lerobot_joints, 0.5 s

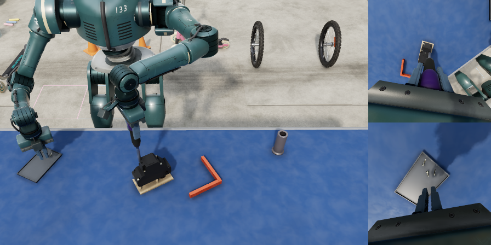R joints 27 30 -27 97 39 -107 1, 452 -251 52, 0 0 -100, -47 89 0, 9. L joints 99 27 -94 79 -82 92 -6, 531 125 272, 0 1 -100, -85 -52 -1, 35. Torso joints 408. Base. Camera 1233 290 1035, -69 -1 -72, 0 100 -1
{"right_j1.pos": 26.5, "right_j2.pos": 30.3, "right_j3.pos": -27.0, "right_j4.pos": 97.4, "right_j5.pos": 38.9, "right_j6.pos": -107.0, "right_j7.pos": 0.7, "right_grip.pos": 8, "left_j1.pos": 99.2, "left_j2.pos": 26.7, "left_j3.pos": -93.6, "left_j4.pos": 79.4, "left_j5.pos": -82.1, "left_j6.pos": 92.2, "left_j7.pos": -6.0, "left_grip.pos": 32, "t1.pos": 407.7, "forward.pos": 0.0, "left.pos": 0.0, "turn_left.pos": 0.0}

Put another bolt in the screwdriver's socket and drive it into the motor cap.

{"right_j1.pos": 26.5, "right_j2.pos": 30.3, "right_j3.pos": -27.0, "right_j4.pos": 97.4, "right_j5.pos": 38.9, "right_j6.pos": -107.0, "right_j7.pos": 0.7, "right_grip.pos": 8, "left_j1.pos": 98.7, "left_j2.pos": 26.9, "left_j3.pos": -93.9, "left_j4.pos": 80.0, "left_j5.pos": -82.6, "left_j6.pos": 91.6, "left_j7.pos": -5.6, "left_grip.pos": 0, "t1.pos": 407.8, "forward.pos": 0.0, "left.pos": 0.0, "turn_left.pos": 0.0}
